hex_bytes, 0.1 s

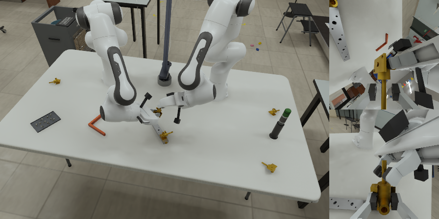R -28 884 830, 87 35 35, 45 -26 -85, 21. L 2 856 852, -87 47 11, -44 -66 -61, 26. Camera 1075, 1 72 70, 100 -2 0

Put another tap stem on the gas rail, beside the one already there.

800800800800800800FFF7FE7F97CF800800800ADF
